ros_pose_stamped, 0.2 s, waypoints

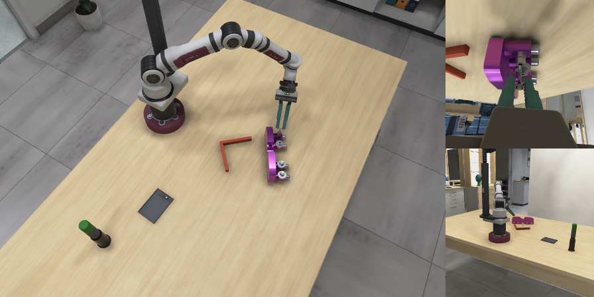R 459 157 83, 25 -68 -69, 94 34 0, 13. Camera 629 -577 1158, -25 43 -87, 86 51 0
pose: {position: {x: 0.4586, y: 0.1568, z: 0.0833}, orientation: {x: 0.528, y: 0.753, z: -0.226, w: 0.322}}
gripper: {position: 0.0135}

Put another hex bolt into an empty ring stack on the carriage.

pose: {position: {x: 0.4586, y: 0.1568, z: 0.0813}, orientation: {x: 0.527, y: 0.753, z: -0.226, w: 0.322}}
gripper: {position: 0.0004}
